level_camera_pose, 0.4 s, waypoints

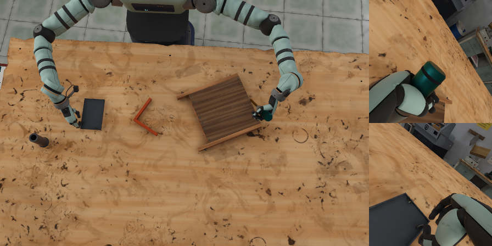R -467 1430 382, 21 98 4, 18 0 -98, 5, tips 15 27 91, 15 53 91, 5 37 63. L 295 1299 367, -96 9 -28, -26 -70 66, 0, tips 11 -44 99, 17 -40 102, 4 -31 98. Base. Camera 1466, 1 97 25, 100 -1 0
R383858345521598504518500402005t500500500i500500500m500500500 L574825342404509472474430566000t500500500i500500500m500500500 B500500500

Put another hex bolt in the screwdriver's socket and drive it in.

R383857346521598504518500402005m500500499 L574826340405510472474429565000t507491496i499510495m500503498
